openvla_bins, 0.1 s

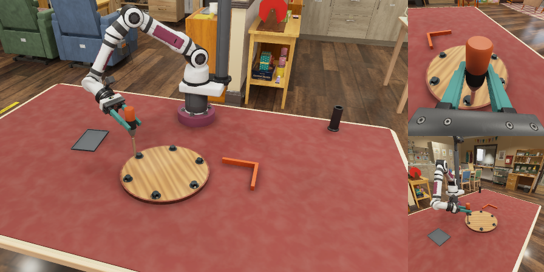R -246 -39 1108, 69 65 -32, -66 40 -63, 34. Camera 724, 1 -84 -54

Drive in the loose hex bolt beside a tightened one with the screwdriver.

128 129 129 128 128 128 78
